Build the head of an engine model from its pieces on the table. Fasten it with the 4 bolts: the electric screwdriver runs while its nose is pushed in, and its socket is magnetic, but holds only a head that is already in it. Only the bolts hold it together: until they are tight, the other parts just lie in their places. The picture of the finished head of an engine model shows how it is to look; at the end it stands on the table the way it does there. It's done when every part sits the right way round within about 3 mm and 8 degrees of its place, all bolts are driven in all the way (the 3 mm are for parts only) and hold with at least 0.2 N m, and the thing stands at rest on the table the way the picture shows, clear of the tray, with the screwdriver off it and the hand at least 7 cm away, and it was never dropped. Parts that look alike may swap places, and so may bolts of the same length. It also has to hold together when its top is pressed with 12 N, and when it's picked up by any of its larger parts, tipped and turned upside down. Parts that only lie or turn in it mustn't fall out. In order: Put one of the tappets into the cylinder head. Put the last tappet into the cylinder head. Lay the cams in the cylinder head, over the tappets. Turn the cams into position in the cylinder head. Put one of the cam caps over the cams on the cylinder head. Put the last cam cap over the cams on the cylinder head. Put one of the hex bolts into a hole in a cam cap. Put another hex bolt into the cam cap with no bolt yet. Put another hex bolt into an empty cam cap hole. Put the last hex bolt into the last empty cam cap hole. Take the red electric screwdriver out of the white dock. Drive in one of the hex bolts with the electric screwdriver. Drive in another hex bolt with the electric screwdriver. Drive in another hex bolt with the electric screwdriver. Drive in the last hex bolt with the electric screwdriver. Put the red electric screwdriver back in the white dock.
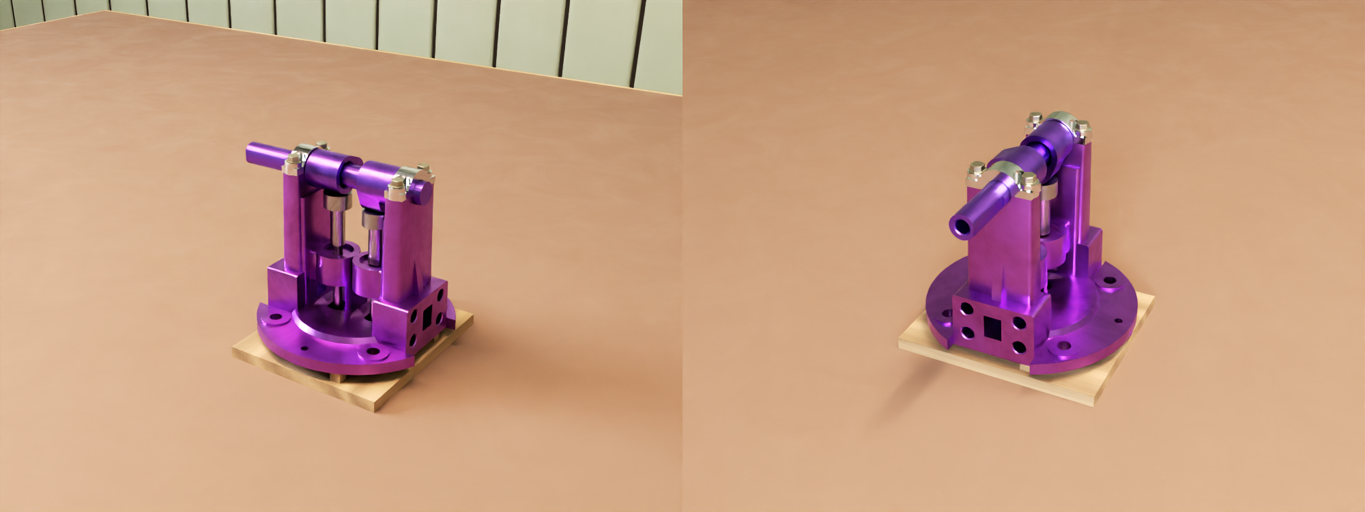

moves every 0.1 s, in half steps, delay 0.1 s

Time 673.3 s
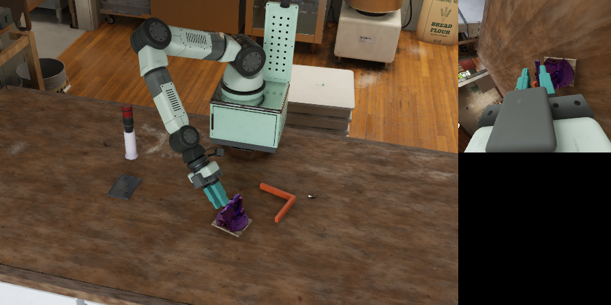C536 R506777564552574458435566538022e451672639

R580450547529478510500
R587452546531474512503
R587460544533470512500
R591468544536466515508
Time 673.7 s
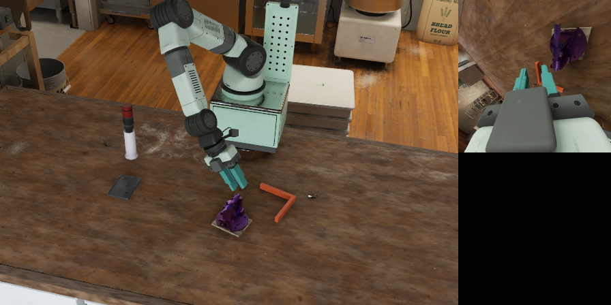C536 R522766573551585483424553538029e473653631

R593478545538462515500
R599484546538458517504
R597496545538456517500
R595504543538456517500
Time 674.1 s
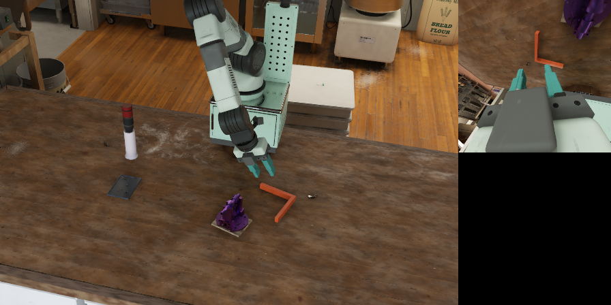C536 R543762583540590519410534526041e497650619

R595518545538454517500
R585532542536458519503
R581550543536460519500
R569564544534464519500
